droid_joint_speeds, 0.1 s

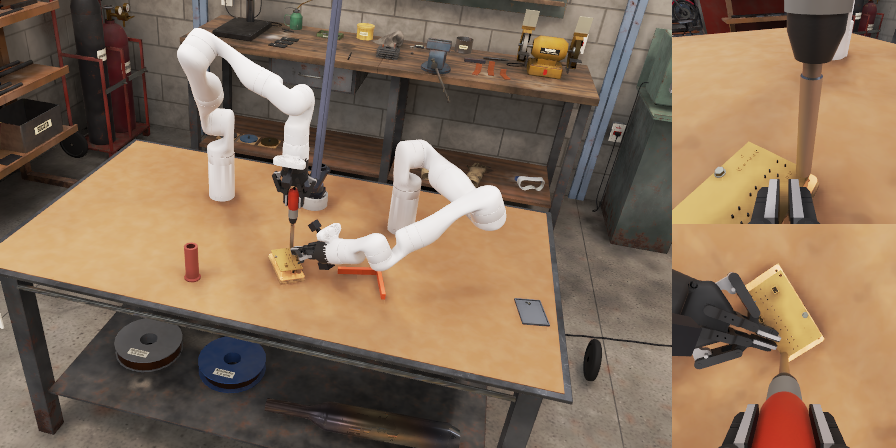R joints 14 41 -64 89 38 74 98, 360 26 216, -1 0 -100, 0 -100 0, 34. L joints -34 86 -64 103 10 43 103, 391 57 58, -38 -82 -42, -91 42 0, 6. Camera 1915 461 1125, -84 -16 -52, -23 97 8

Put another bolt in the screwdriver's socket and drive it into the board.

[0.00, 0.00, 0.00, 0.00, 0.00, 0.00, 0.00, 1.00, 0.00, 0.00, 0.00, 0.00, 0.00, 0.00, 0.00, 0.91]
